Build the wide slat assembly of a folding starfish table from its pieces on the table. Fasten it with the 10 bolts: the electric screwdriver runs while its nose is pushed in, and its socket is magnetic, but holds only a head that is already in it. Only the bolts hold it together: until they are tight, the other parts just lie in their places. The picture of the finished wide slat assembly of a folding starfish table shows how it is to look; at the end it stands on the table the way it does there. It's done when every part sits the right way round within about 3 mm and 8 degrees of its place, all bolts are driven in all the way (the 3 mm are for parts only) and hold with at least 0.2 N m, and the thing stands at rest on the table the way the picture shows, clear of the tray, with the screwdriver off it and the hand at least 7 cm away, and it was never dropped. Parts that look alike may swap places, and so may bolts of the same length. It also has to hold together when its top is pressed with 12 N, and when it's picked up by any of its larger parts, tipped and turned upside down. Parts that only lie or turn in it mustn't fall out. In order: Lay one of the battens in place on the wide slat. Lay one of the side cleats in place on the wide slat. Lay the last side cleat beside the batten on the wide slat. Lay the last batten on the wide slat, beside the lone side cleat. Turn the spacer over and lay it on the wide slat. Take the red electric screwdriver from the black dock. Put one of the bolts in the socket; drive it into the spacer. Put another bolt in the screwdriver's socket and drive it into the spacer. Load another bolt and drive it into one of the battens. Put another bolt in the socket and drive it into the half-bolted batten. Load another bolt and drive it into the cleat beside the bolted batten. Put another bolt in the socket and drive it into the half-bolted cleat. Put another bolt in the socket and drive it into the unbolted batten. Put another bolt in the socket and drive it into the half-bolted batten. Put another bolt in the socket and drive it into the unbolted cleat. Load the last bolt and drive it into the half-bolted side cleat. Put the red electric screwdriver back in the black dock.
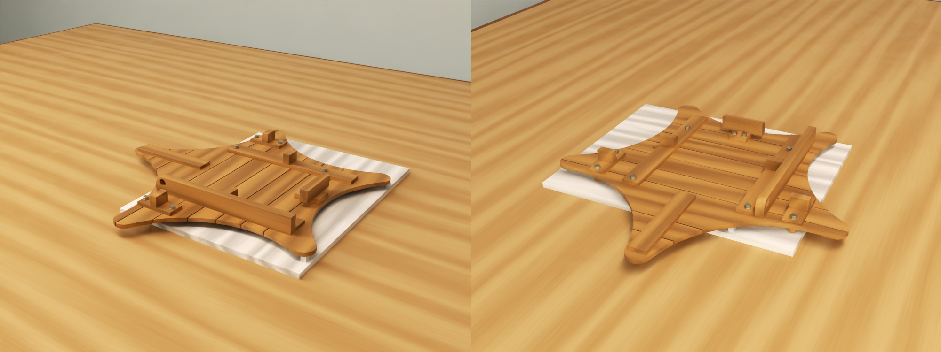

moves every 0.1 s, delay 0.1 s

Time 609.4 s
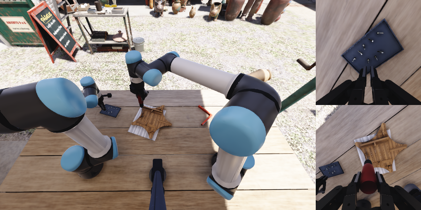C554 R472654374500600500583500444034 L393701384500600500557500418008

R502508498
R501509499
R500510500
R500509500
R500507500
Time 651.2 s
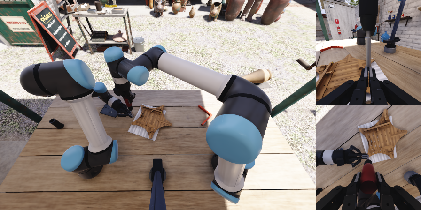C554 R456642360499600500583500444034 L453690361582513444443500418002

hold
R500504500
hold
R500504500
R499505501
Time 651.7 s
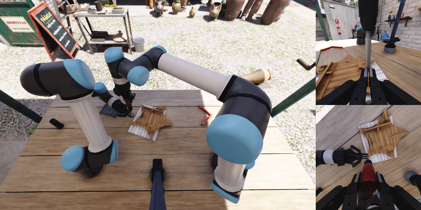C554 R456642360499600500583501444034 L453690361582512444443500418002

hold
R500502500
R500499500
R500500500
hold
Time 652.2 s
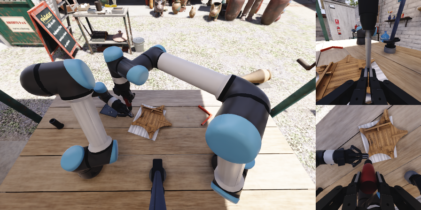C554 R455641360500600500583500444034 L453689361582512444443500418001

hold
hold
hold
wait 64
L500499500500500500514
L500499500500500500503
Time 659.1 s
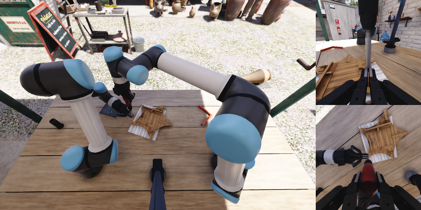C554 R455641360499600500583500444034 L453689361582512444443500417001

L498499501
L495498504
L490496507
L484494511499499501500
R504500498 L479493513499499504500
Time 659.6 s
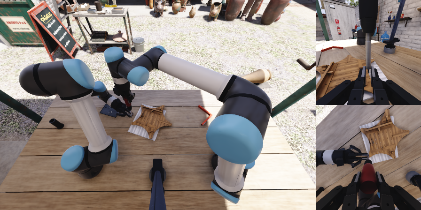C554 R455642360497600501583503444034 L451688363582512444443500418011

R507499499 L477494513498499507500
R509498499 L479496511497498511500
R514502498 L481500508496498515500
R518507497 L483503506495497517500
R520514496 L485504504495496518500
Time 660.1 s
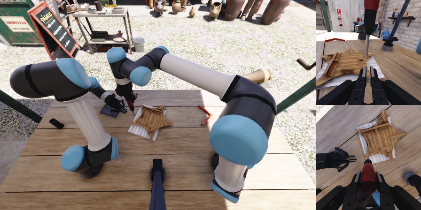C554 R459643359500600500583500444034 L440686369581524446448486416008

R519519497 L485504504496496518500
R514520497 L485503505496495518500
R509518498 L485504504496494518500
R505513499 L485504504496493518500
R503507500 L484503504497493518500
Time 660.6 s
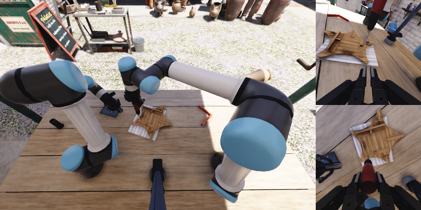C554 R468653358500600500583500444034 L430688371573547450466461414008

L484503505497492517500
L485504505497492517500
R500499500 L485504504498491517500
L485503504499491517500
L485503504498491517500
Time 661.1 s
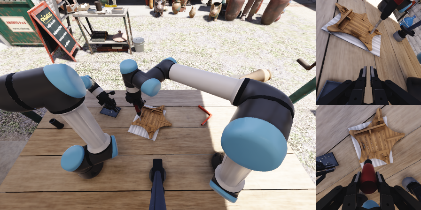C554 R468655358500600500583500444034 L422690374563566458495450414008

L485503505498490516500
L484504505499489516500
L484504504500489516500
L485503504500488515500
L485503505501488515500
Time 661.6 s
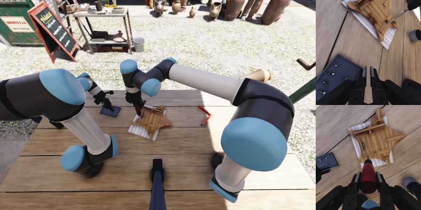C554 R469655358500600500583500444034 L413692376548581467527451418008

L484503505501487515500
L484503505502487515500
L484503504502487514500
L485503504502487514500
L487504504503487513500
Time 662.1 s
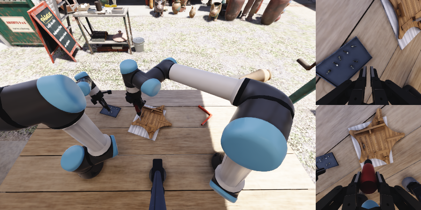C554 R468655358500600500583500444034 L405694378533592478556462426008

L490506503504486513500
L493507502504486513500
L495508502505486512500
L498509501505486511500
L499509500505487511500
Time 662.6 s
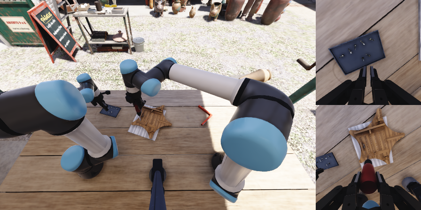C554 R468655358500600500583500444034 L400697380515598490580482443008

L500508500505489510500
L500506500504491507500
L500505500503494504500
L500503500502497502500
hold
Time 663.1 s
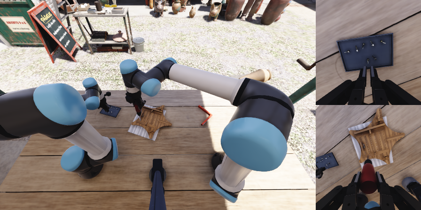C554 R468655358500600500583500444034 L399701380501600499591499459008

hold
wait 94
R499500500
R499503498
R499507497
R499509499
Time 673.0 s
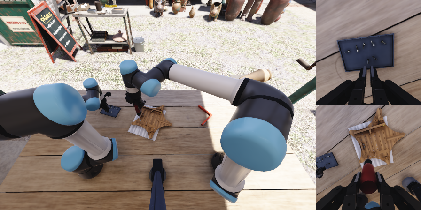C554 R468655358500600500583500444034 L399702380500600500592499460008

R500510500
R500510500
R500509500
R500507500
R500505500
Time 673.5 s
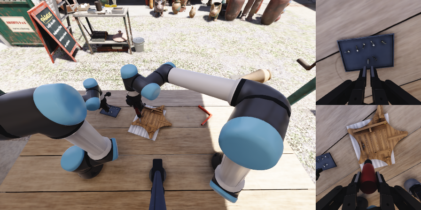C554 R468661357500600500583500444034 L399702380500600500592499460008

R500505500
hold
R500504500
hold
hold
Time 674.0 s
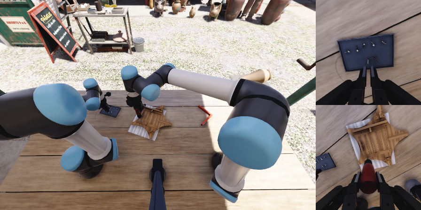C554 R468662357500600499583500444034 L399702380500600500592499460008

R500504500
hold
hold
hold
hold
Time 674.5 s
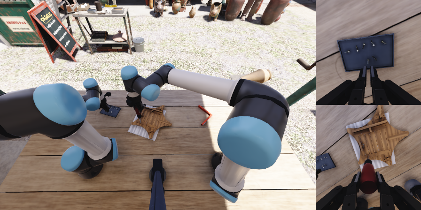C554 R468662357500600499583500444034 L399702380500600500592499460008

hold
hold
R500504500
hold
R500504500
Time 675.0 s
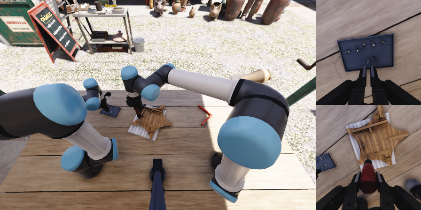C554 R468662357500600499583500444034 L399702380500600500592499460008

R500504499
hold
R500504500
hold
R500504500
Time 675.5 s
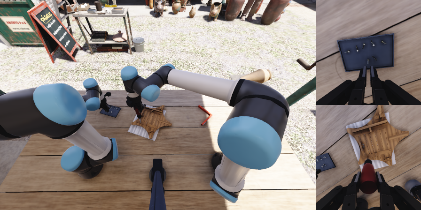C554 R468663357500600499583500444034 L399702380500600500592499460008

hold
hold
R500504500
hold
R500504500
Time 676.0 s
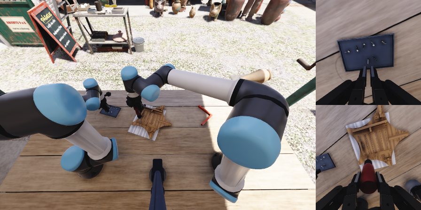C554 R468663357500600499583500444034 L399702380500600500592499460008

hold
hold
R500504500
hold
hold
